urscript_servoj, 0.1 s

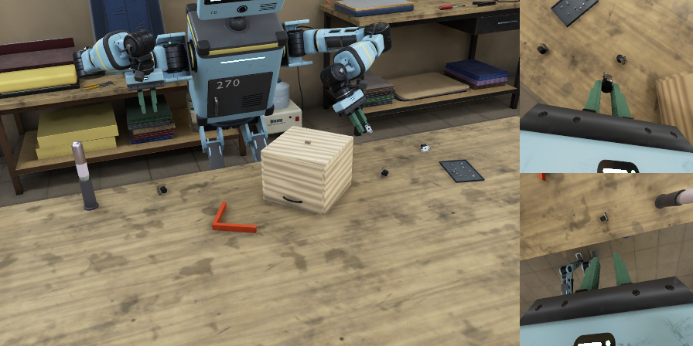R joints 140 69 -86 107 104 -109 40, 449 -386 1043, 0 0 -100, 1 -100 0, 24. L joints 134 51 -110 115 61 -88 90, 553 319 902, 42 37 -83, 44 -88 -17, 18. Torso joints 361. Base. Camera 2041 -462 1622, -85 23 -47, 28 96 -5
servoj([2.4462, 1.1986, -1.5061, 1.8611, 1.8119, -1.9021, 0.7017]) # right
rq_move(198) # right
servoj([2.3368, 0.8947, -1.9191, 2.0110, 1.0626, -1.5276, 1.5634]) # left
rq_move(212) # left
set_torso([0.361])
set_base([0.000, 0.000, 0.0000])

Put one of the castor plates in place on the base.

servoj([2.4636, 1.1945, -1.4964, 1.8544, 1.8199, -1.9184, 0.7034]) # right
servoj([2.4418, 0.9076, -1.9750, 2.0700, 1.0314, -1.4841, 1.3291]) # left
rq_move(254) # left
set_torso([0.355])
set_base([0.000, 0.000, 0.0001])
